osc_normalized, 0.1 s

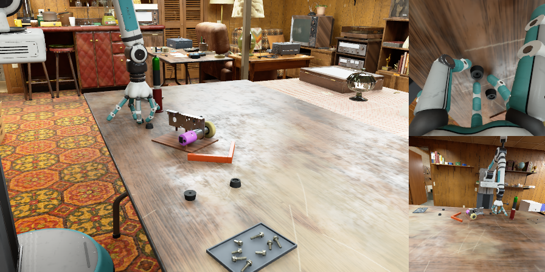R 471 69 18, 0 0 -100, 34 -94 0, 45, tips 0 -31 146, 113 -36 129, 18 25 146, -18 25 147, -113 -36 129. Base. Camera 178 -1259 437, 37 86 -35, 92 -39 0

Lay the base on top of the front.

[0.000, 0.000, 0.031, 0.000, 0.000, 0.000, 0.43, 0.000, 0.000, 0.000, 0.000, 0.000, 0.000, 0.000, 0.000, 0.000, 0.000, 0.000, 0.000, 0.000, 0.000, 0.000, 0.000, 0.000, 0.000]
